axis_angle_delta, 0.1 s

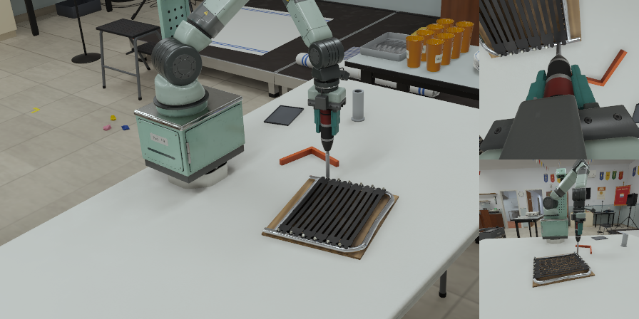R 374 172 184, 0 0 -100, -97 -22 0, 37. Camera 1361 -1194 1006, -62 63 -47, 74 67 -8

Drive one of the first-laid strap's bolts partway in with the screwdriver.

position: 0.0 0.0 0.1; rotation: -0.42 -0.81 -0.41 0.1; gripper: 0.0
